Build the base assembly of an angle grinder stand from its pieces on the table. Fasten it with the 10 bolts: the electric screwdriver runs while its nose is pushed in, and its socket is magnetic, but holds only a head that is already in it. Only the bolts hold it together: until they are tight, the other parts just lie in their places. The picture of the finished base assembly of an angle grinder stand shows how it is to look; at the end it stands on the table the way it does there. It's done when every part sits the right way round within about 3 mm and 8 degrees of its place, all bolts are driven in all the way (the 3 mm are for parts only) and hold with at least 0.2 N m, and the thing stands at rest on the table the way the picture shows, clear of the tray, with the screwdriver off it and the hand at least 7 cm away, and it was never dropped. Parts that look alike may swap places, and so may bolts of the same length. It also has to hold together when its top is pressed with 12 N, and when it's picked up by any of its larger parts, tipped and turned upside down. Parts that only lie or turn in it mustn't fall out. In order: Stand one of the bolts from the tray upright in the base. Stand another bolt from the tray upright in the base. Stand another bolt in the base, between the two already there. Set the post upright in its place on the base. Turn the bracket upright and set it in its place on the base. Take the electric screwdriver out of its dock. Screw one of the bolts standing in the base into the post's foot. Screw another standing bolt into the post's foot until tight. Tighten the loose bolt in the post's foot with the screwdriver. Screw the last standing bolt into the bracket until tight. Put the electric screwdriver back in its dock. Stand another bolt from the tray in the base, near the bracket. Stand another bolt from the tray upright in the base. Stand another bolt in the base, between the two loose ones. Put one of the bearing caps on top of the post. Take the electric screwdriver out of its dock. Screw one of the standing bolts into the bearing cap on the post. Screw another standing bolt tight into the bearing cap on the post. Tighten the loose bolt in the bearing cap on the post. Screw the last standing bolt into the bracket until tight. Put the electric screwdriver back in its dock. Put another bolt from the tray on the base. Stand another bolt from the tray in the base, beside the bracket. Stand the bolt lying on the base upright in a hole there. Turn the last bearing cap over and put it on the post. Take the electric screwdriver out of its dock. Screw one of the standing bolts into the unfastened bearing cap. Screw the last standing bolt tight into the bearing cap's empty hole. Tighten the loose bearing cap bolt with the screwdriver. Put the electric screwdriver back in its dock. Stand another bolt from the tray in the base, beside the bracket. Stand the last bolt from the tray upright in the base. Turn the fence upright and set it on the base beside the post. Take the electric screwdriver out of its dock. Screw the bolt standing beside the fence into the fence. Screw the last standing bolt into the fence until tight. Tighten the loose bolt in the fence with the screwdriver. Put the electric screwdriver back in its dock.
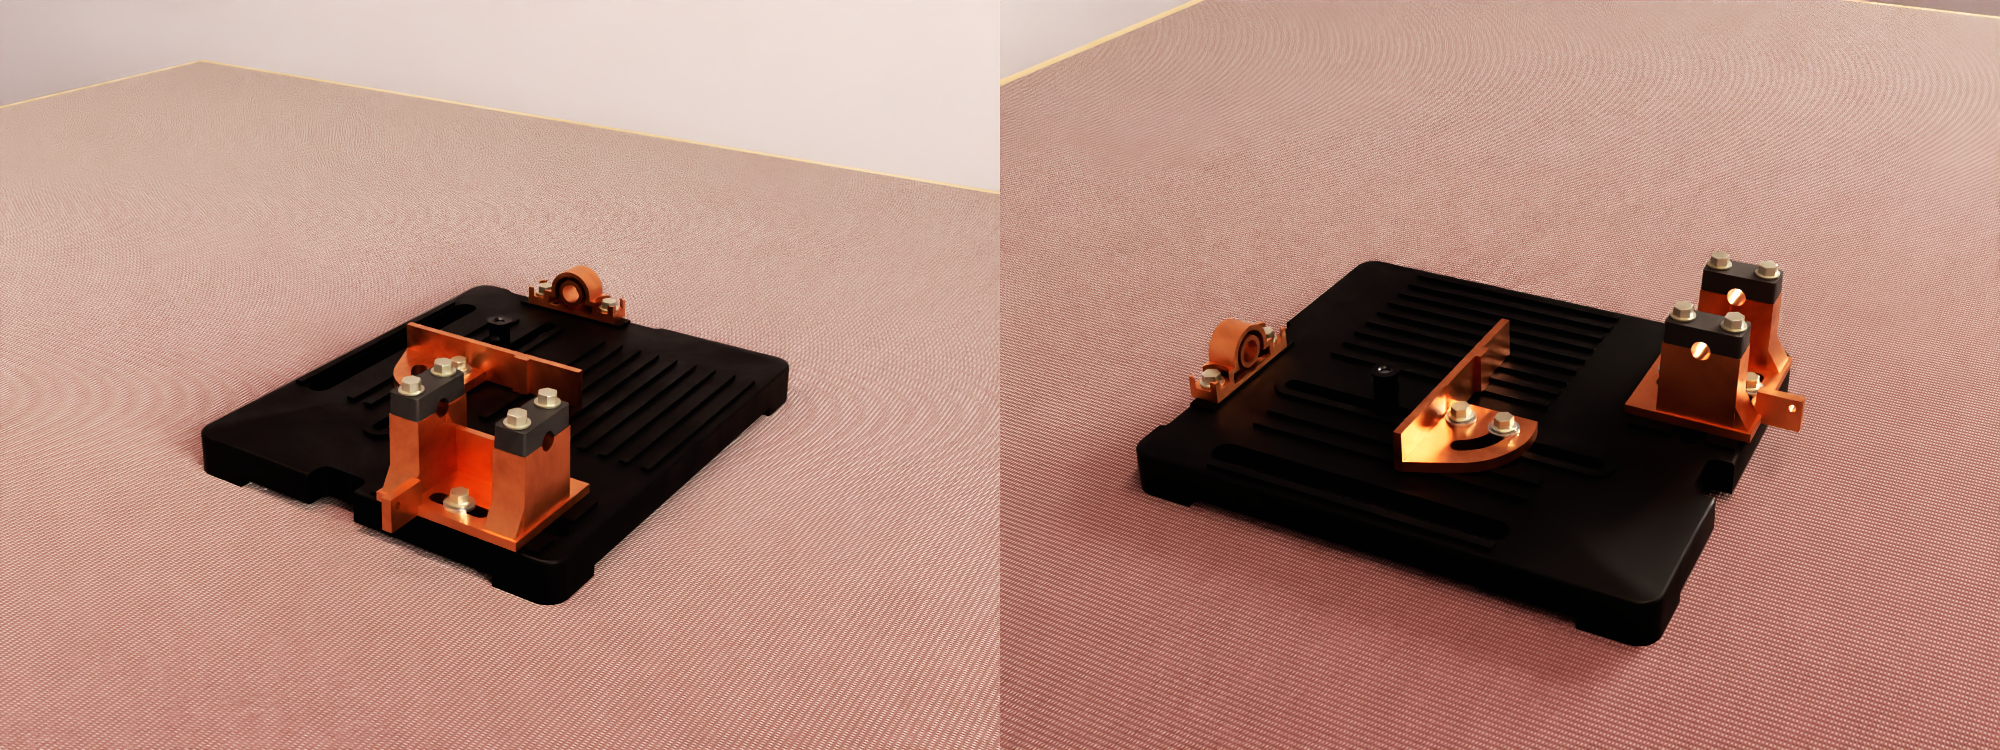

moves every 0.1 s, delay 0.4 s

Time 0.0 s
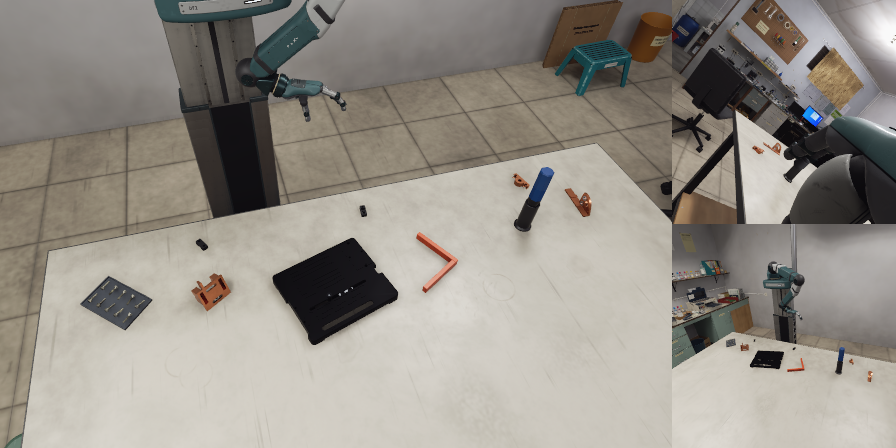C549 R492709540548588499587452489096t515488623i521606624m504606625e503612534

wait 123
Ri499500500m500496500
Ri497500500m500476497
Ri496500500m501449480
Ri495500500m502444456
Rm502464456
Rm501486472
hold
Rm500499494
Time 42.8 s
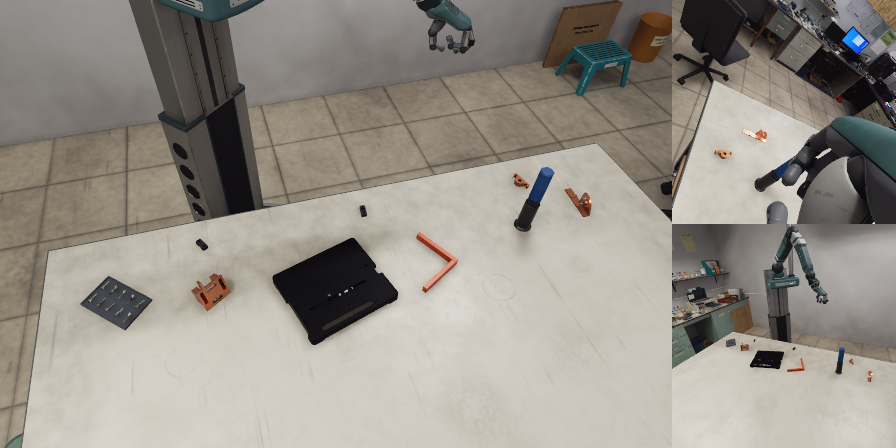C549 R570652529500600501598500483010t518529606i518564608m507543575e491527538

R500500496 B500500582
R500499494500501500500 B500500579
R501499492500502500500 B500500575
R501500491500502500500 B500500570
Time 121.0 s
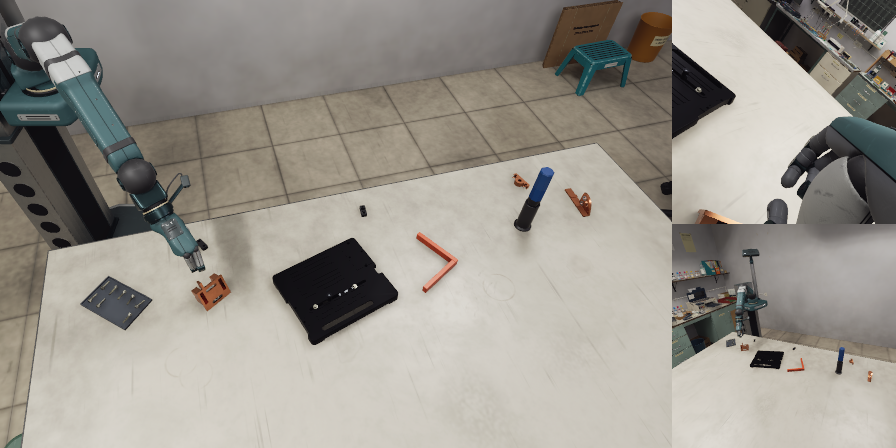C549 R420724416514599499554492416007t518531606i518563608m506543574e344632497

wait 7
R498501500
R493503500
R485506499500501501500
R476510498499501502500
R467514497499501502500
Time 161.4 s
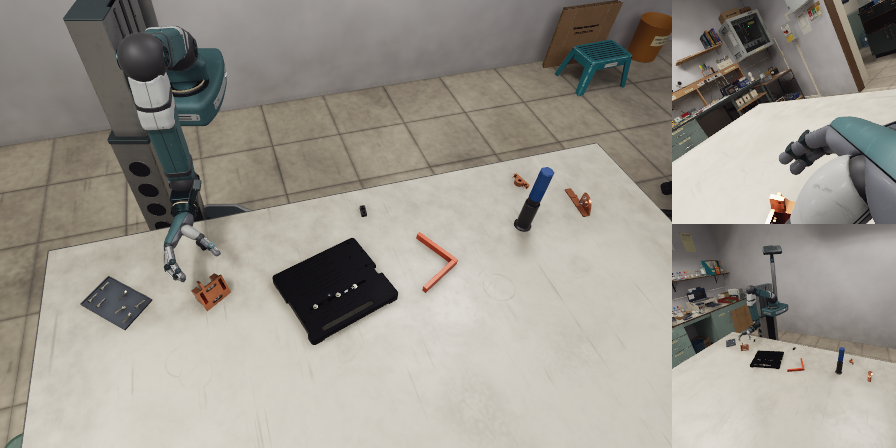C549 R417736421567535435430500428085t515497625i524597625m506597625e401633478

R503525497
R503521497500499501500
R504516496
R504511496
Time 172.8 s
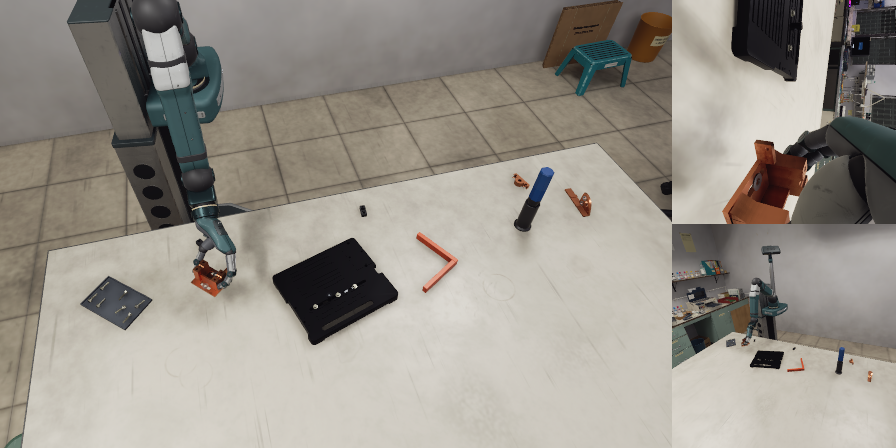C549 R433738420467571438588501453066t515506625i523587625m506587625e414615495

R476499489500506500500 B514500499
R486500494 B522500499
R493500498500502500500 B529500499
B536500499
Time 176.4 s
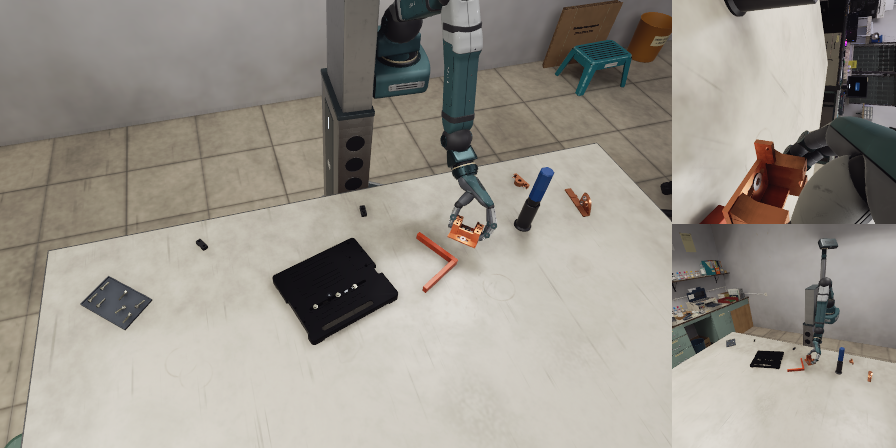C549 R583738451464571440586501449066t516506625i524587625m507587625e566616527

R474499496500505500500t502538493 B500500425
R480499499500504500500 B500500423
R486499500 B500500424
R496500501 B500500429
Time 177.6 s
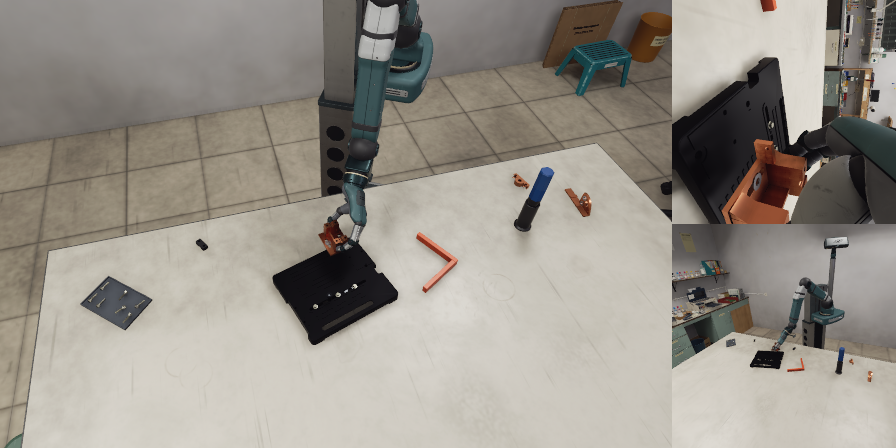C549 R500738447437571470544501410066t516506625i524587625m507587625e529616520

R509500499
R504500500
hold
R500499500
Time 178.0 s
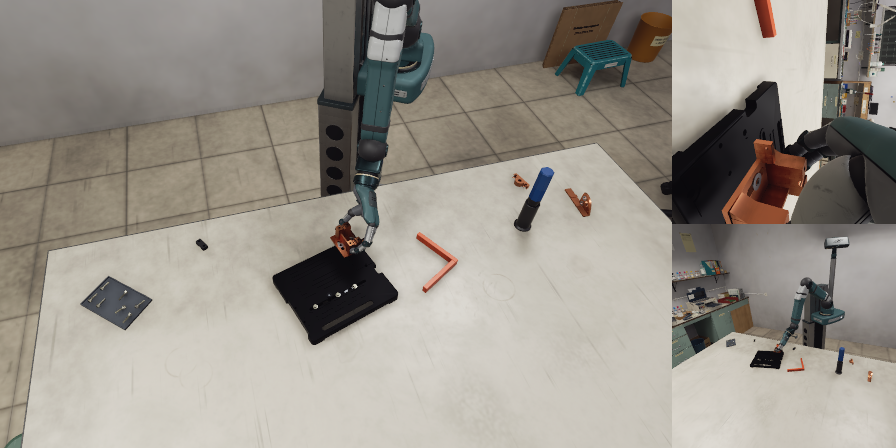C549 R510737444439571466550501413066t516506625i524587625m507587625e533616519

hold
hold
hold
hold
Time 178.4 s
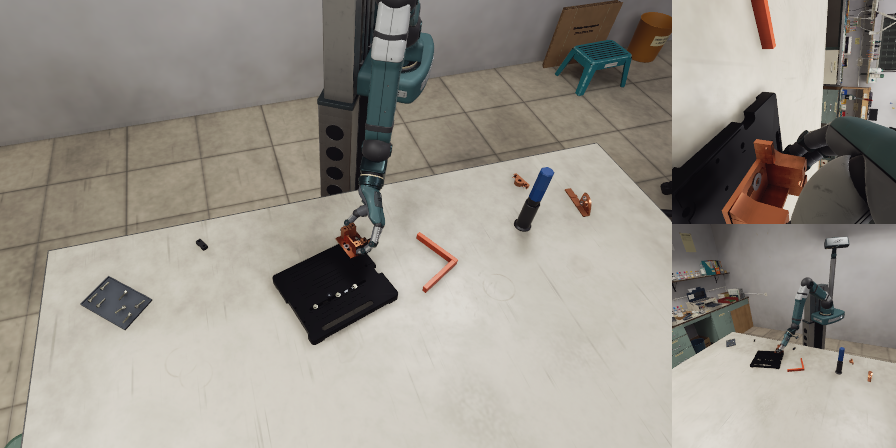C549 R511738444439571465551501414066t516506625i524587625m507587625e533616519

hold
R501500500
R503501500
R504503500500499500500
R505507500
R505510500500499500500
R504512500
R502510500
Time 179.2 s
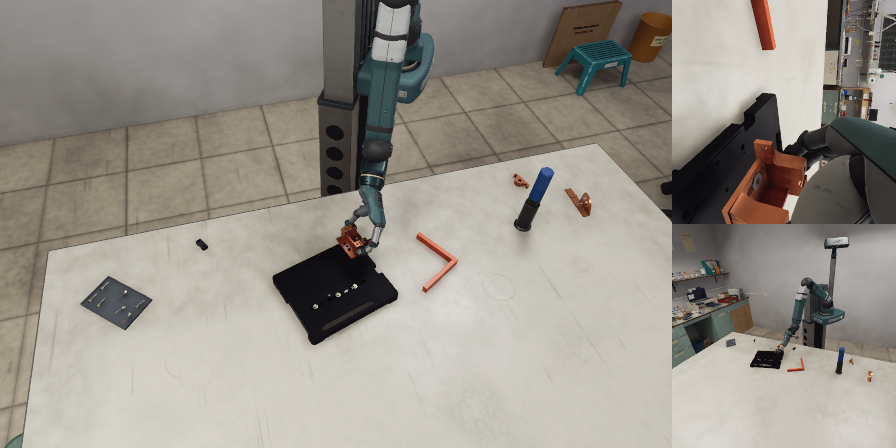C549 R512738444440571465551501414066t516506625i524587625m507587625e534616519

R501508500
R501505500
hold
hold
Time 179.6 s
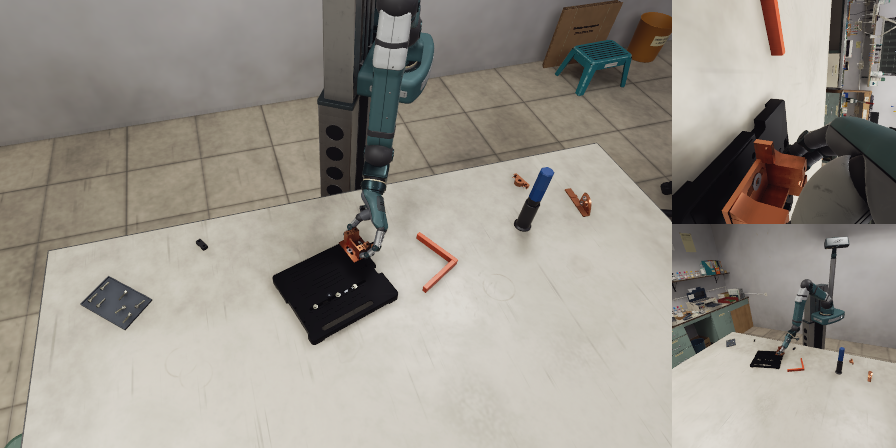C549 R513743444440571464552501415066t516506625i524587625m507587625e534619516

R500499501
hold
hold
hold
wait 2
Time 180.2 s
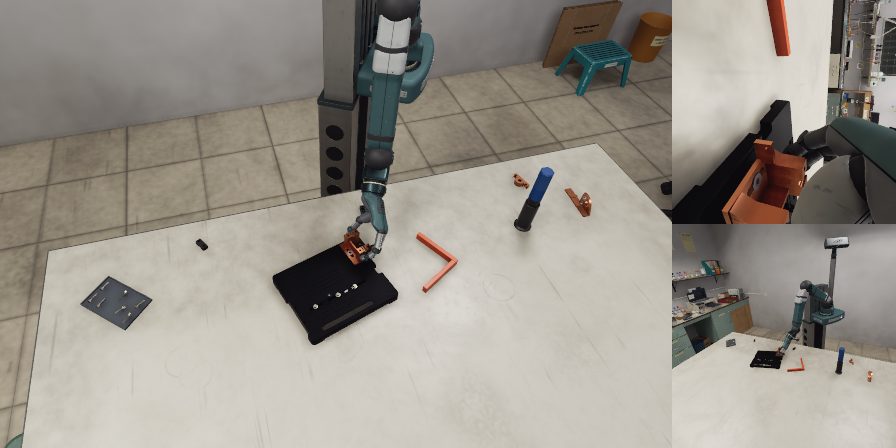C549 R514744444440571464552501415066t516506625i524587625m507587625e534620516

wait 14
R500501500
R500503500
R501505500
R501506500
R500506500
R499504500
R500503500t503538493
R500502500
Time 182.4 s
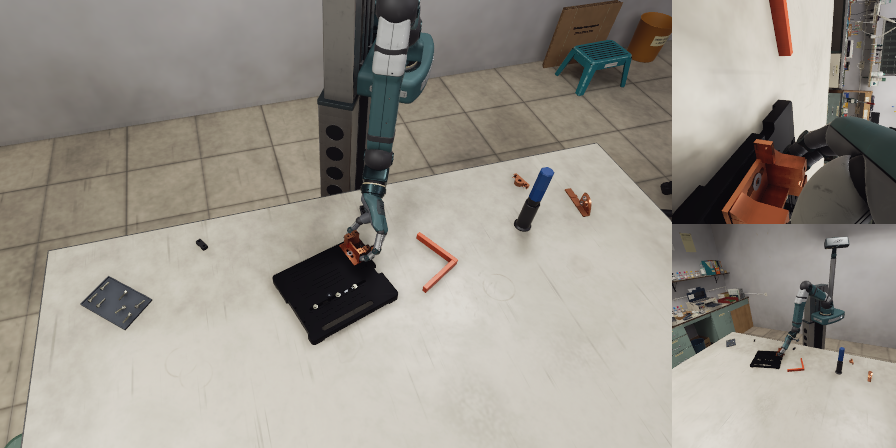C549 R514745444440571464552501415066t516506625i524587625m507587625e534622515

hold
hold
Rt502538493
hold
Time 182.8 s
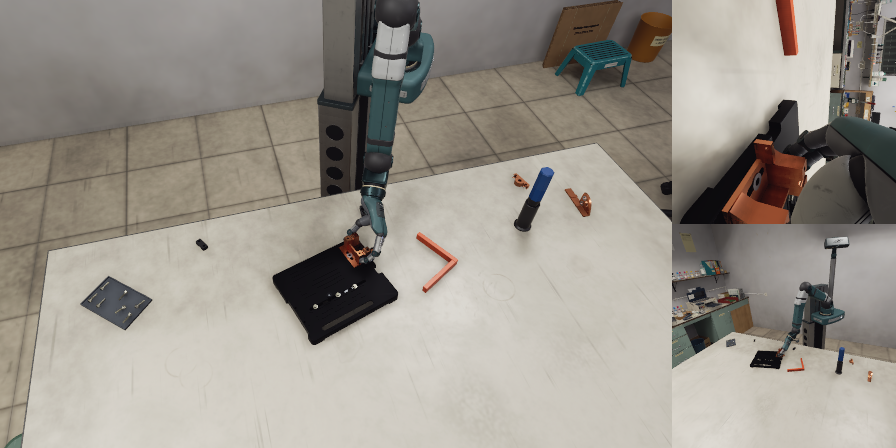C549 R513747444440571464552501415066t516506625i524587625m507587625e533623514

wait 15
Rt501538493
hold
hold
hold
hold
hold
Rt501524498i499487500m499488499
Rt500504500i500498500m500498500
Rt500498500i500502500m500502500
Rt500496500i500504500m500504500
Rt500493500i500508500m500508500
Rt499492500i500509500m500509500
Rt499495500i500505500m500505500
Rt500499500i500501500
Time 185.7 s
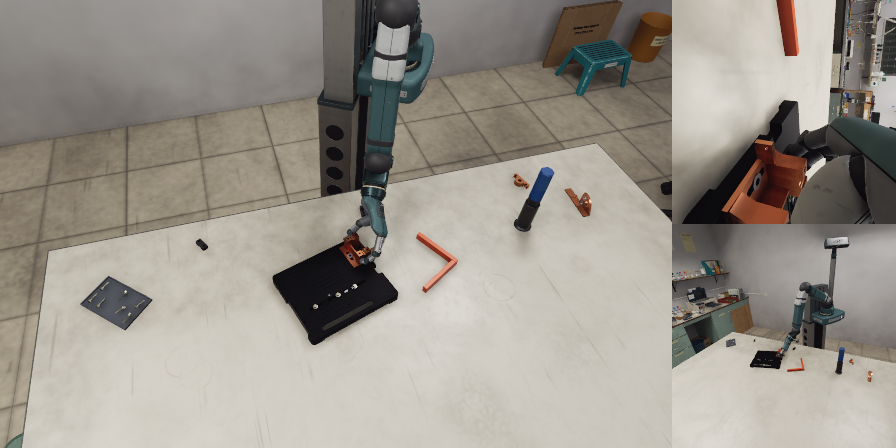C549 R514748444440571464552501415073t516503625i524590625m507590626e533623514

hold
Ri500499500
Rt500501500
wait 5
R502498501
R505495503500499500500
R509486506
R512476508500498500500
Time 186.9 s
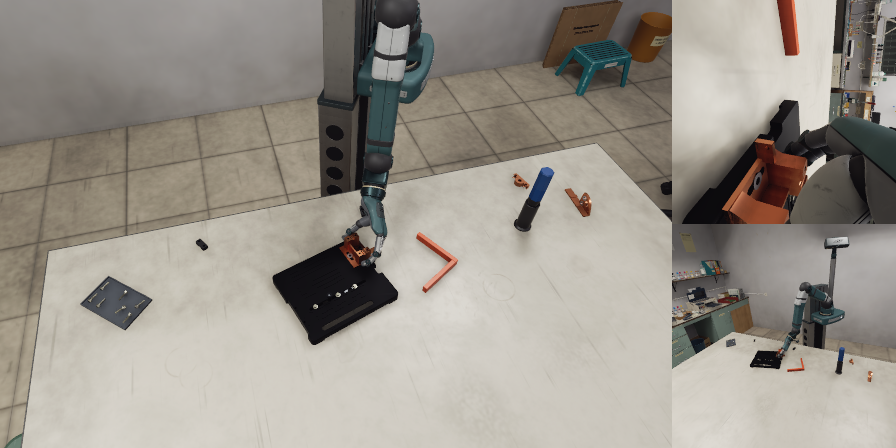C549 R513747444440571464552501415083t515498625i524596625m507597626e533623514

R513473508500498500500
R511476506500498500500
R506485503
R502494501
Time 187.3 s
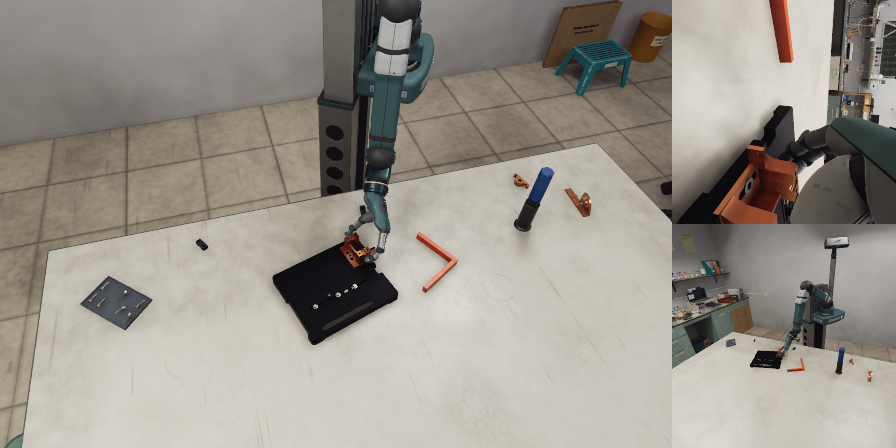C549 R517742446441571463554501416083t515498625i524596625m507597626e535618517

hold
hold
hold
hold
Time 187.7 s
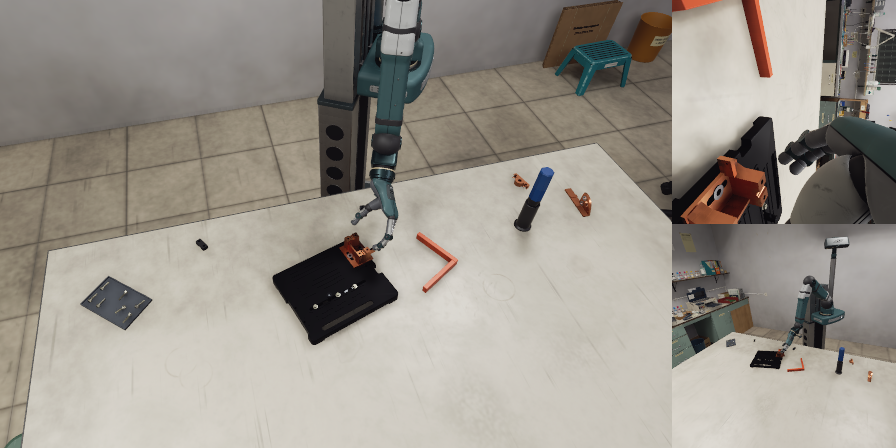C549 R520735448441571462555501417083t515498625i524596625m507597626e537612521

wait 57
Rm500499500
Rt500498500i498502500m499490499
Rt500495500i495506500m498468488
Rt500492499i493508499m499452465
Rt500492498i493507498m500461456
Rm501479465
Rt500497499
Rm501498493
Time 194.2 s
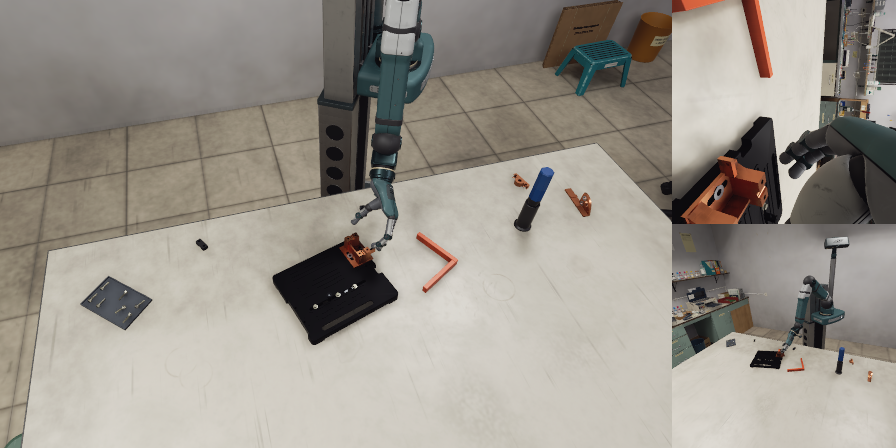C549 R520735447441571462555501417076t515493624i520602625m505564613e537612521

Rm501499495
hold
Rm500500498
hold
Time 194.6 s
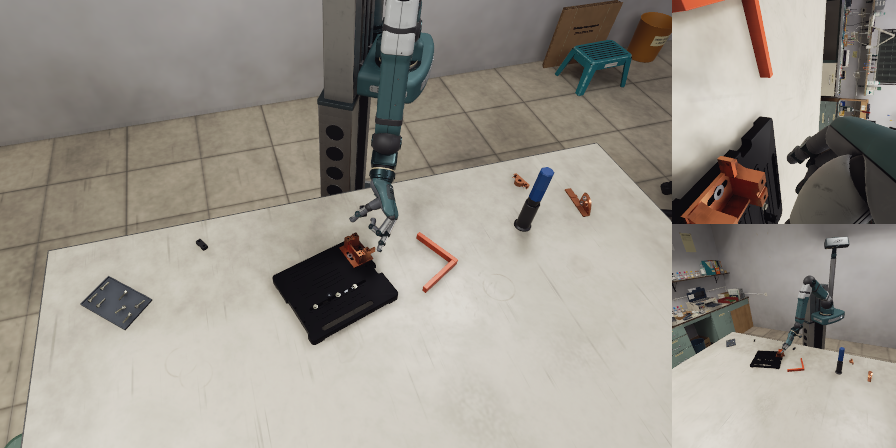C549 R520735447441571462555501417071t515488623i515604624m506544579e537612521

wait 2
R500498500t500502501i500499500
R500496500
R501491501t500509502i500496501
R501486501t500521504i500485503m500500498
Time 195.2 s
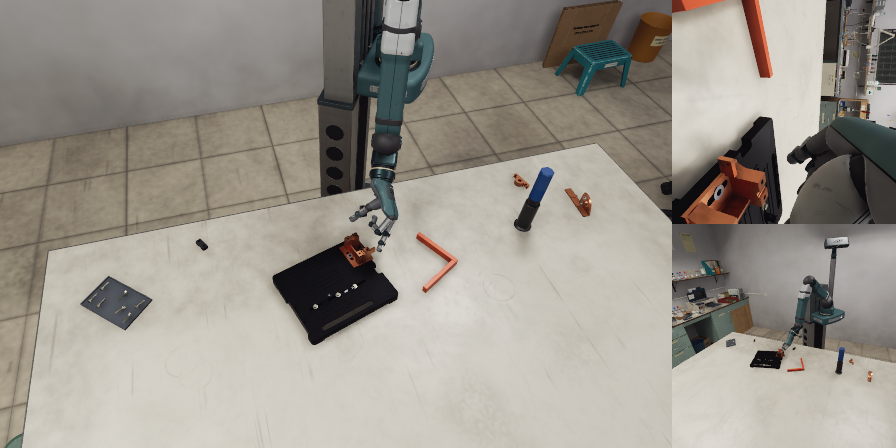C549 R520735447441571462555501417071t515488623i515604624m506544574e537612521

R500482500t501531503i501476503m500500497
R499482499t502540499i502465500m500500497
R499485499t501524498i501481499m500500497
R500489500t499493498i498514498m500500502
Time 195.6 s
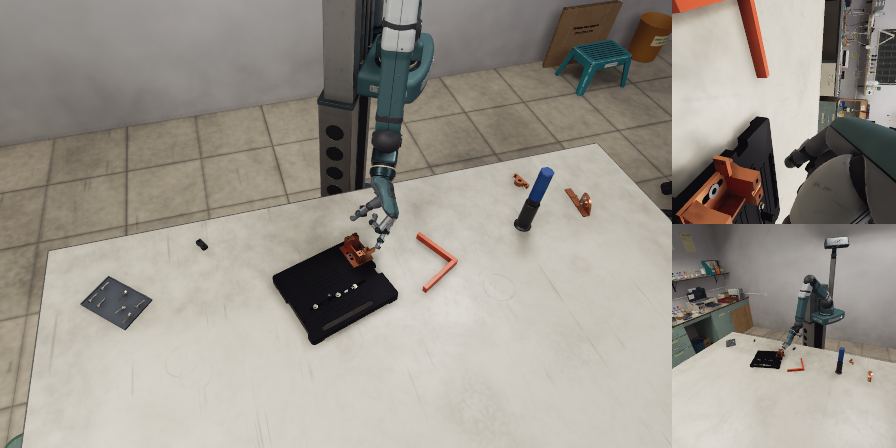C549 R520732448442571462555500417058t515496625i515595627m506544574e538610524

R500493500t499474499i498528498m500500503
R500497500t499476499
hold
Ri500505498
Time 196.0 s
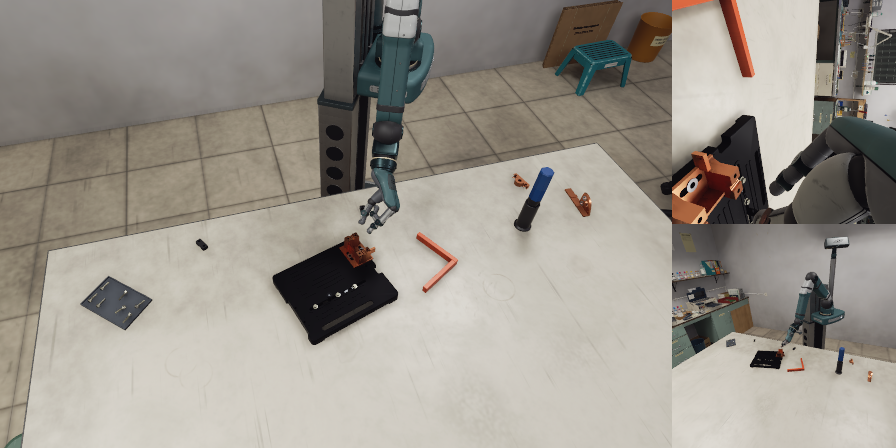C549 R520726447441571462555501417011t516528625i517564628m506544571e539606528

hold
hold
hold
B500500502
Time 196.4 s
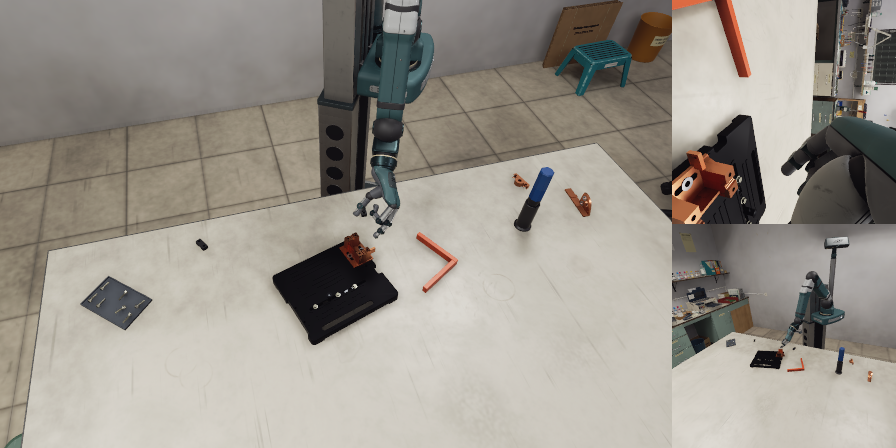C549 R520725447441571462555501417047t515504624i515589626m506544574e539605528

R503500500500499500500 B500500509
R511500499500498500500 B500500522
R521500499500496500500 B500500537
R528500500500494500500 B500500550
R530500501500494500500 B500500561
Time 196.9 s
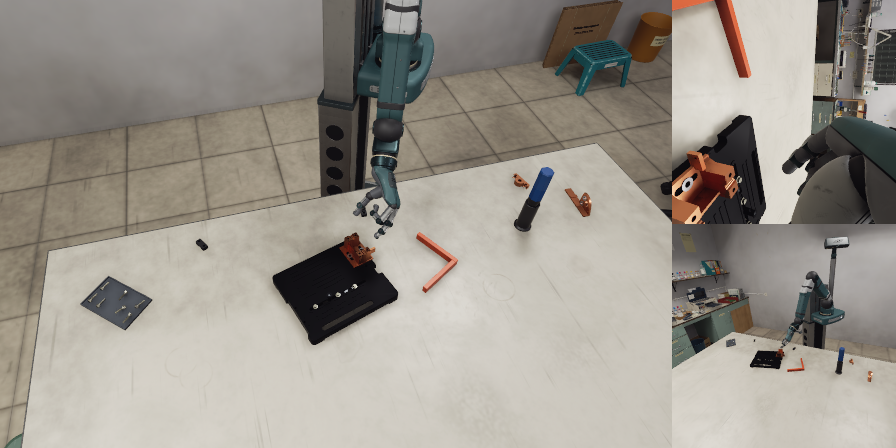C549 R521725447442571461556501417048t515504624i515590626m506544574e539605528

R528500503500494500500 B500500570
R524499504500495500500 B500500575
R519499504500496500500 B500500579
R513500504500497500500 B500500578
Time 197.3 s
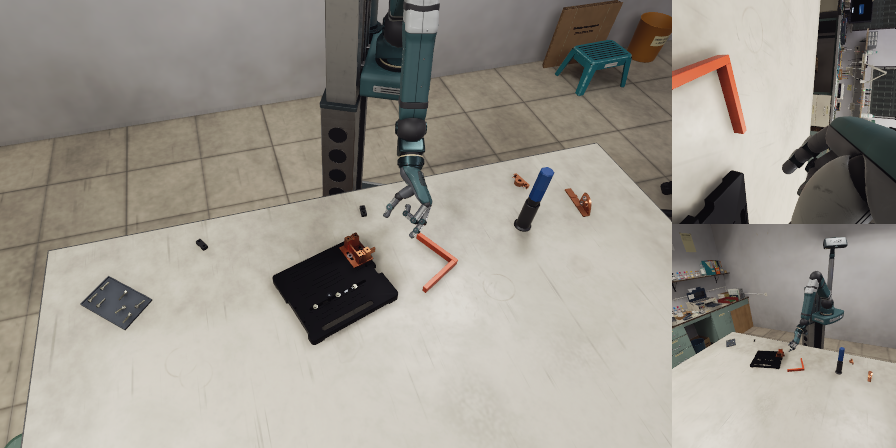C549 R550725448451572450572501430048t515504624i515590626m506544574e551605530

R507500503 B500500576
R501500500 B500500570
R494500497500502500500 B500500562
R488500493500503500500 B500500552
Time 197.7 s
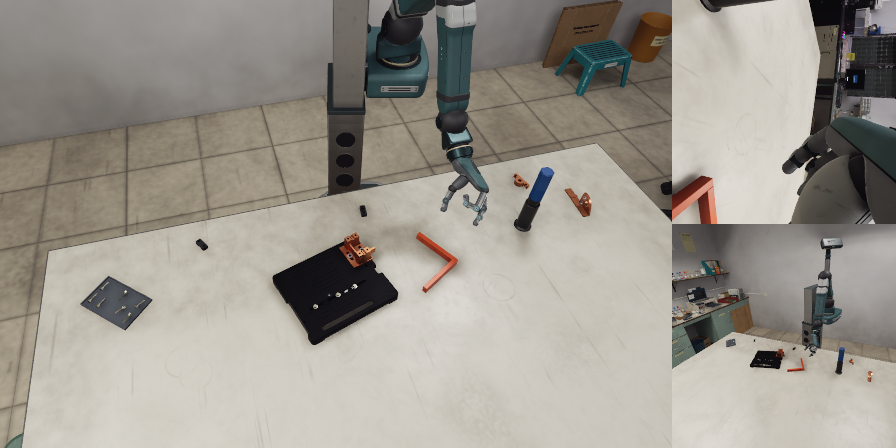C549 R591725459468571438589501455048t515504624i515590626m506544574e566605537

R483500490500504500500 B500500539
R479500487500505500500 B500500525
R475500484500506500500 B499500511
R474500484500507500500 B494500502
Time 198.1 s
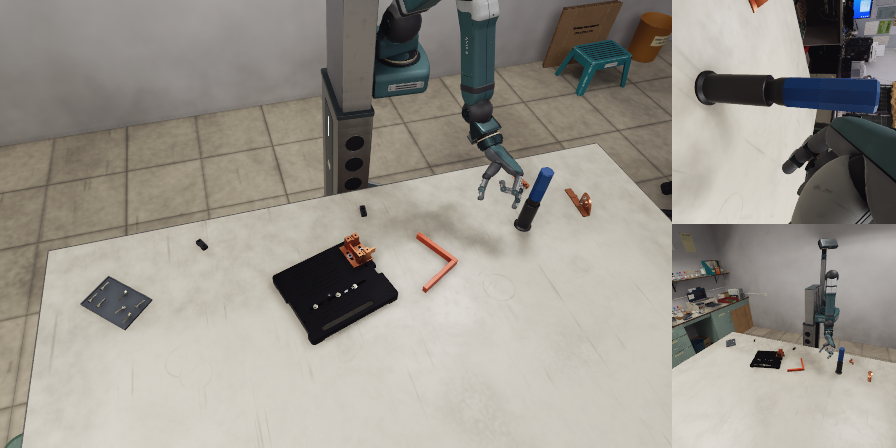C549 R609725468477571434595501468048t515504624i515590626m506544574e575605543

R478500487500506500500 B485500499
R484500491 B473500499
R490500495500502500500 B462500499
R495500498 B452500500
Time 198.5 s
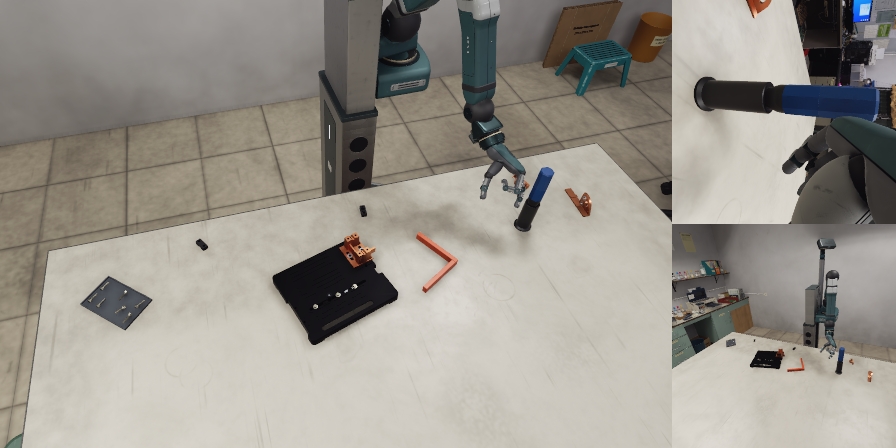C549 R604725466475571435594501465048t515504624i515590626m506544574e572605542

B444500500
B438500500
B433500500
B430500500
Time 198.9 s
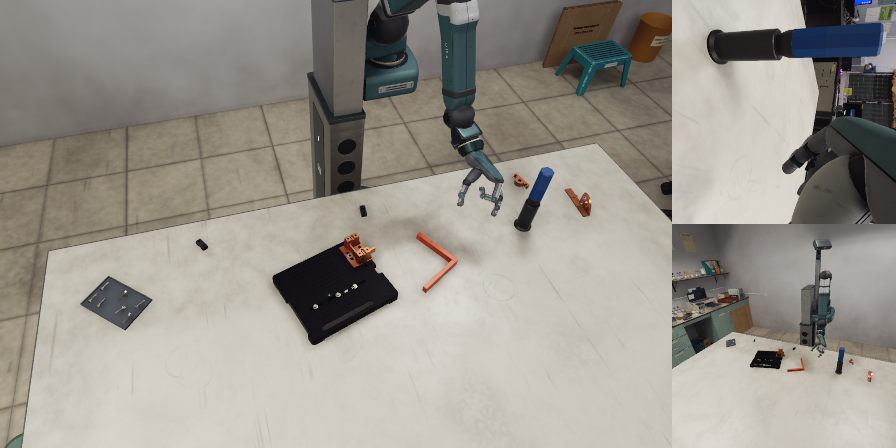C549 R583725459472572436592501461048t515504624i515590626m506544574e557605537

B429500500
B430500500
B434500500
B439500500
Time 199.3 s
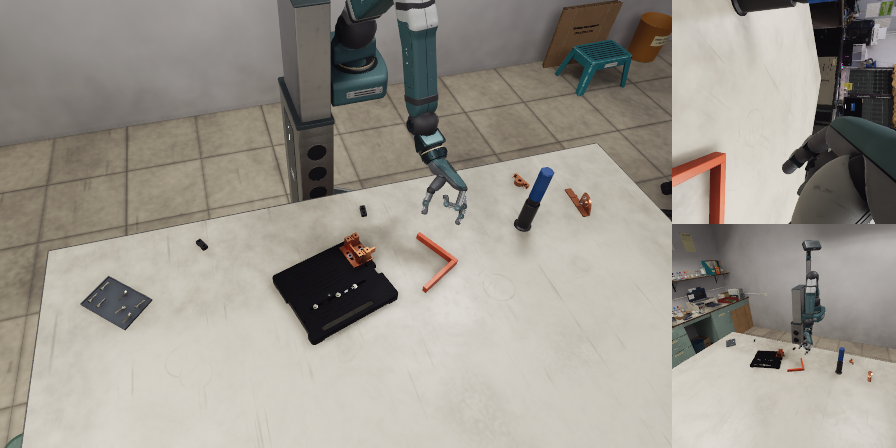C549 R560725452472572436592501461048t515504624i515590626m506544574e531605530

B446500500
B454500500
B465500499
B476500500
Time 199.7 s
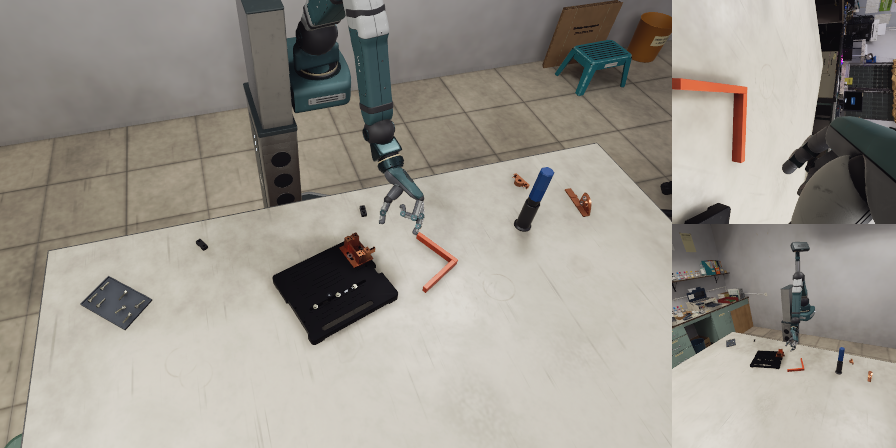C549 R533725444472572436592501461048t515504624i515590626m506544574e505605522

B487500500
hold
hold
hold
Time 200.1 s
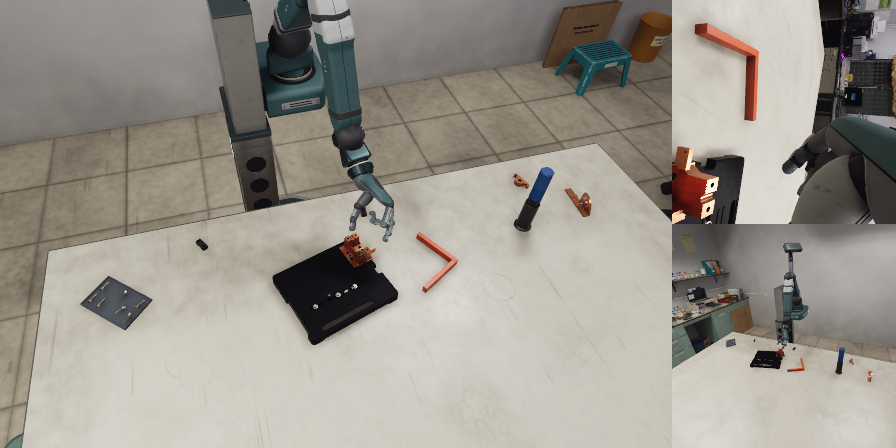C549 R518725440472572436592501461048t515504624i515590626m506544574e490605518

hold
hold
hold
hold
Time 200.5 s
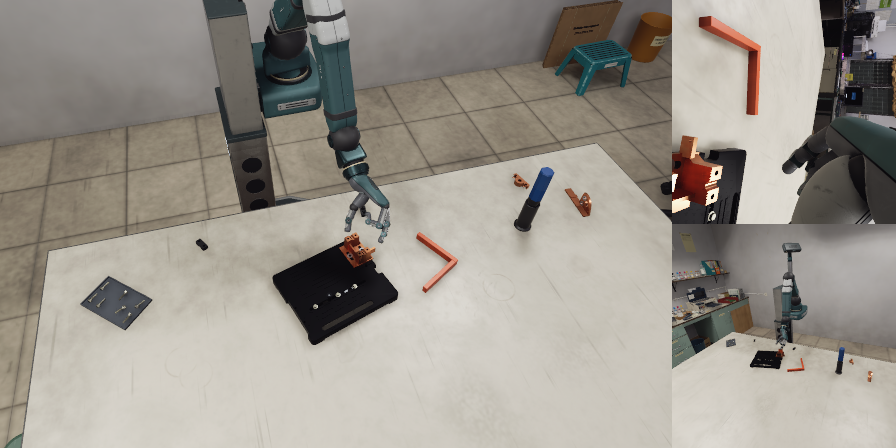C549 R518725440472572436592501461048t515504624i515590626m506544574e489605517

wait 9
R504500500501500499500
R509501501501501497500
R517503502503501494500
R526504503504502492500
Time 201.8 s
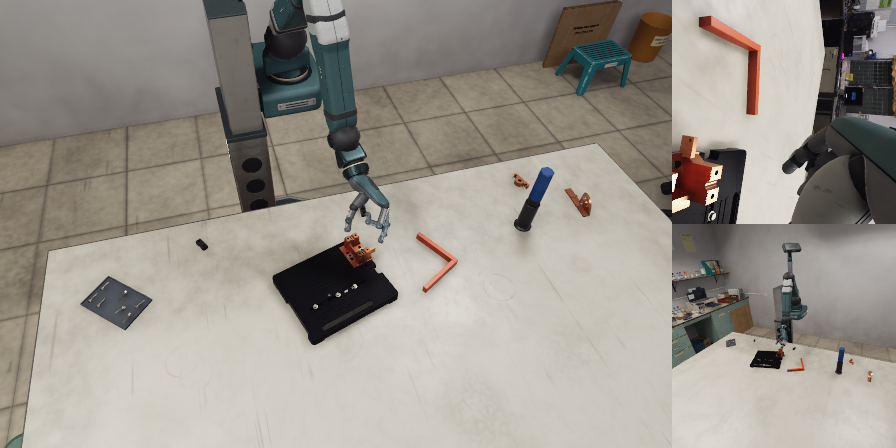C549 R518725440472572436592501461048t515504624i515590626m506544574e489605517

R534505504506502490500
R539505506507503489500
R542506508508503488500
R543506510508503487500
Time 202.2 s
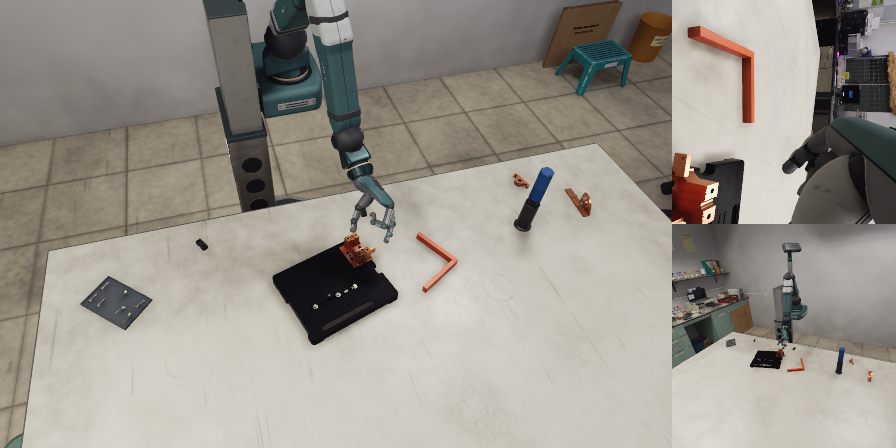C549 R524726440477576439591496459048t515504624i515590626m506544574e491607517

R543507512508503487500
R543506513508503488500
R542506514509503488500
R541506515509504489500
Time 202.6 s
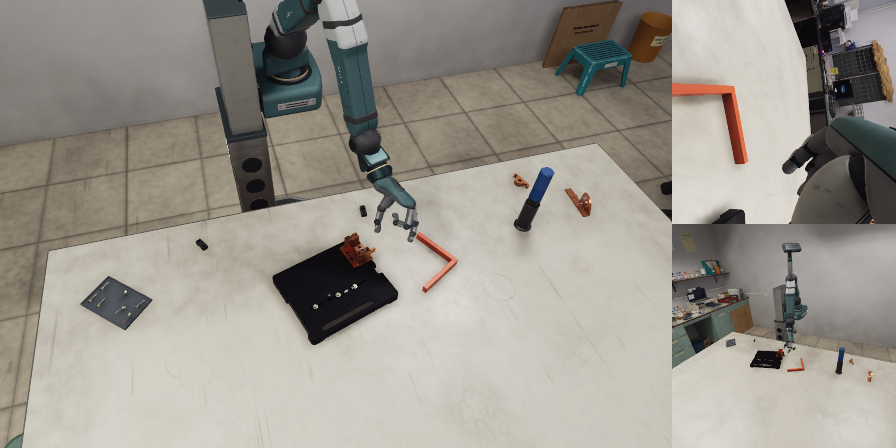C549 R541729443487585448588485454048t515504624i515590626m506544574e498610517

R541506517510504489500
R542507519510503489500
R542507520510503489500
R541507522510503490500
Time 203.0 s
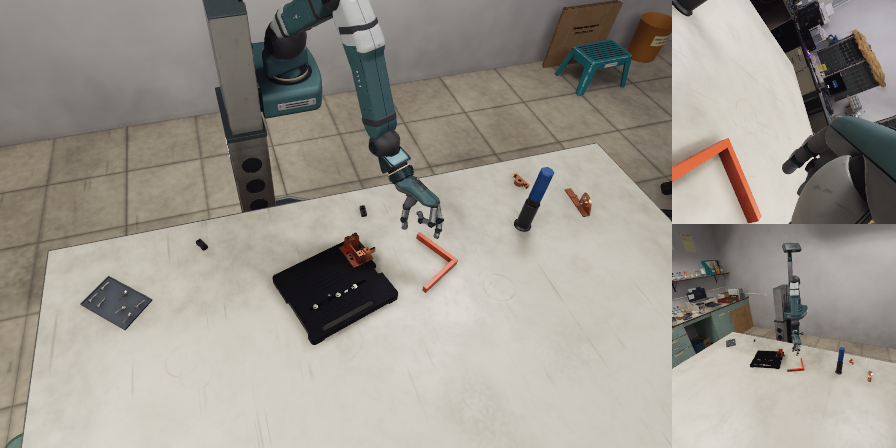C549 R558732449499592460582477447048t515504624i515590626m506544574e505613518

R540506523510503490500
R540507524510503490500
R539506525511504490500
R537506526511504491500
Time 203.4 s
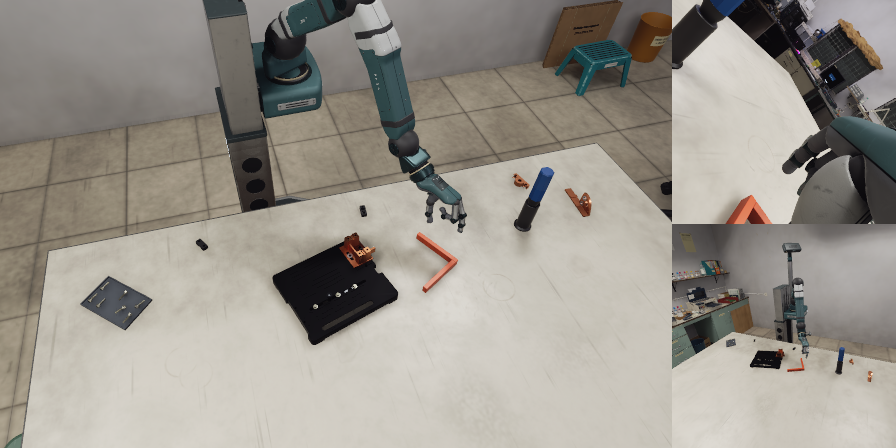C549 R575735457512596473576474440048t515504624i515590626m506544574e512617520

R537506528511503491500
R538507530511503491500
R538507531512503492500
R537507532512503492500
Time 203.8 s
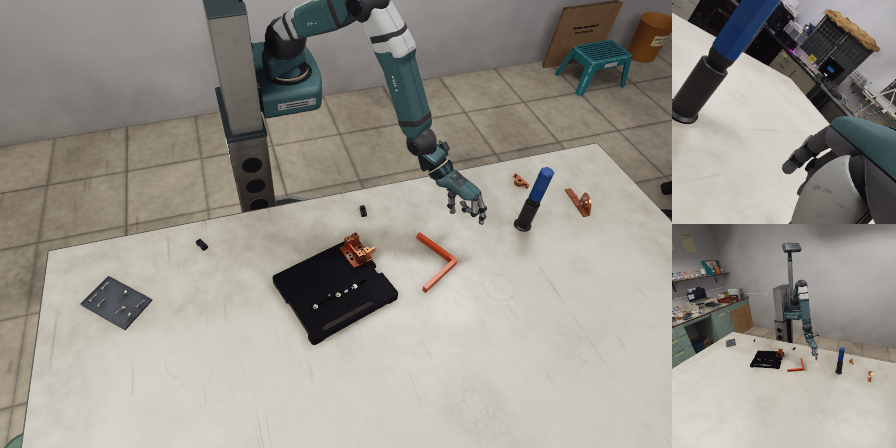C549 R591738467524596487569474432048t515504624i515590626m506544574e519622523

R535506534512503492500
R534507536512503493500
R533508537512503493500
R532510538513504493500
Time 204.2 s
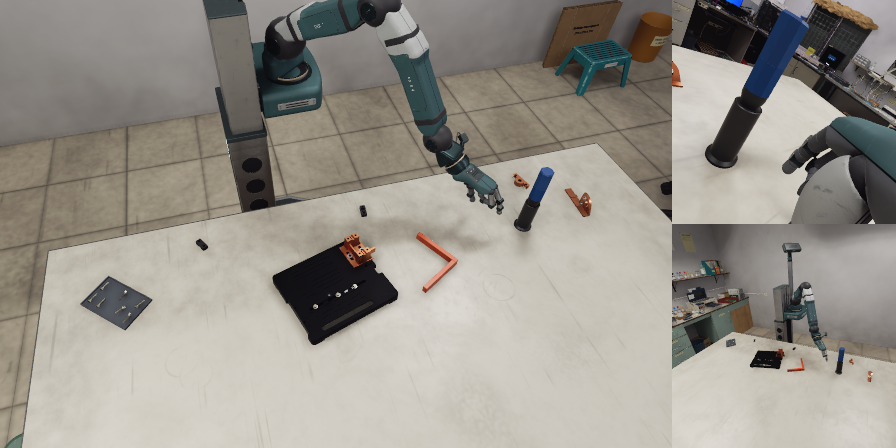C549 R607741480534594501562478425048t515504624i515590626m506544574e526626527

R531509539513504494500
R530508540513503494500
R527507538511503495500
R524506535510503496500
